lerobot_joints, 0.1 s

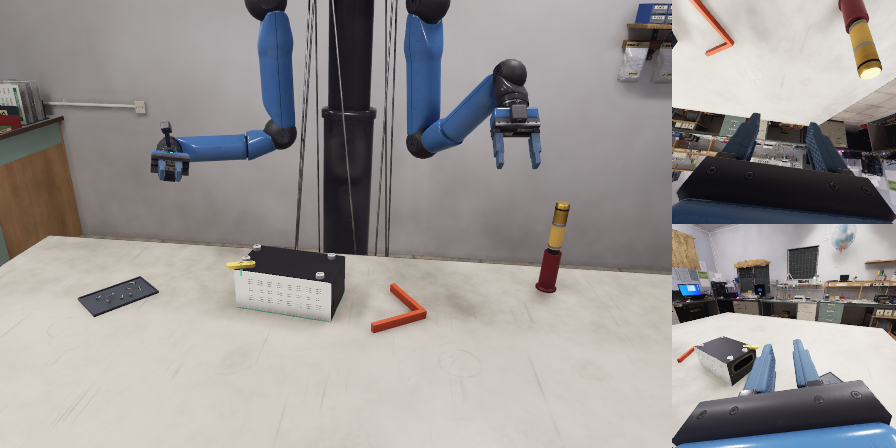R joints 69 -10 100 89 -94 80, 385 -396 236, 92 40 -1, 39 -90 18, 27. L joints 44 -2 138 27 -98 -30, 432 414 319, 69 5 -72, -3 100 4, 64. Torso joints 735. Base. Camera 1505 137 609, -91 -10 -39, -11 99 1
{"right_j1.pos": 69.3, "right_j2.pos": -10.2, "right_j3.pos": 100.4, "right_j4.pos": 89.4, "right_j5.pos": -93.5, "right_j6.pos": 79.8, "right_grip.pos": 29, "left_j1.pos": 44.2, "left_j2.pos": -1.8, "left_j3.pos": 138.2, "left_j4.pos": 26.9, "left_j5.pos": -98.4, "left_j6.pos": -30.1, "left_grip.pos": 68, "t1.pos": 735.3, "forward.pos": 0.0, "left.pos": 0.0, "turn_left.pos": 0.0}

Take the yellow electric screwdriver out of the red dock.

{"right_j1.pos": 69.2, "right_j2.pos": -10.3, "right_j3.pos": 100.5, "right_j4.pos": 89.4, "right_j5.pos": -93.5, "right_j6.pos": 79.8, "right_grip.pos": 29, "left_j1.pos": 51.8, "left_j2.pos": 0.1, "left_j3.pos": 135.7, "left_j4.pos": 28.8, "left_j5.pos": -99.0, "left_j6.pos": -35.6, "left_grip.pos": 68, "t1.pos": 735.3, "forward.pos": -0.1, "left.pos": 0.1, "turn_left.pos": 0.0}
